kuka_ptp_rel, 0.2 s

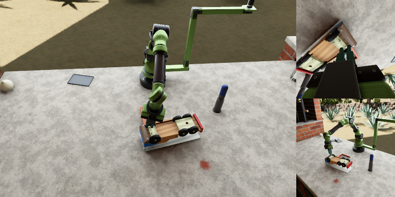R joints -3 35 -11 79 -27 89 -18, 458 -55 900, -16 -10 -98, -23 -96 14, 11. Camera 1060 -115 1685, -70 6 -71, 7 100 1

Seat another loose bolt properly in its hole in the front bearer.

PTP_REL {A1 -1.75, A2 0.03, A3 -2.94, A4 0.23, A5 2.17, A6 -0.57, A7 13.14}
